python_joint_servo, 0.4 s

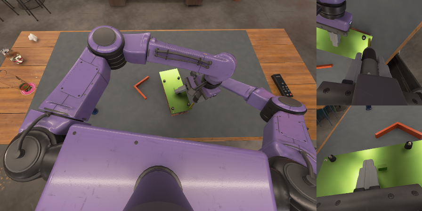R joints 64 37 83 74 125 73 -128, 462 -58 88, -33 81 -48, 92 38 0, 0. L joints 95 -6 83 86 -53 -100 63, 369 -148 234, 0 1 -100, -86 -50 0, 33. Torso joints 802. Base. Camera 104 8 732, 36 5 -93, 14 -99 0
right.servo_j([1.122, 0.652, 1.447, 1.285, 2.188, 1.273, -2.228])
right.gripper.move(0.000)
left.servo_j([1.663, -0.113, 1.454, 1.507, -0.931, -1.750, 1.108])
left.gripper.move(0.033)
torso.move(0.802)
base.move(0.000, 0.000, 0.000)

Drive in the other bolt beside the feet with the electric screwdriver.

right.servo_j([1.121, 0.648, 1.443, 1.279, 2.183, 1.270, -2.226])
left.servo_j([1.662, -0.114, 1.455, 1.501, -0.925, -1.753, 1.104])
left.gripper.move(0.023)
